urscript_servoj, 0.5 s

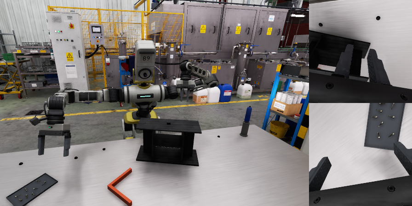R joints 110 67 -99 80 85 -78 -144, 542 -468 138, 42 -9 -90, -38 -92 -8, 110. L joints 140 69 -88 133 122 -98 -131, 284 221 243, 33 -12 -94, 35 94 0, 26. Torso joints 233. Base. Camera 1197 -186 570, -92 21 -34, 22 97 1
servoj([1.9262, 1.1776, -1.7301, 1.3957, 1.4896, -1.3586, -2.5110]) # right
rq_move(0) # right
servoj([2.4477, 1.2124, -1.5417, 2.3186, 2.1318, -1.7091, -2.2900]) # left
rq_move(194) # left
set_torso([0.233])
set_base([0.000, 0.000, 0.0000])

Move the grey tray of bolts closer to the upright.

servoj([1.8107, 1.0319, -1.8419, 1.0635, 1.4102, -1.2205, -2.3911]) # right
servoj([2.4505, 1.2061, -1.5407, 2.3100, 2.1363, -1.7149, -2.2873]) # left
set_torso([0.231])
set_base([0.000, 0.000, -0.0002])
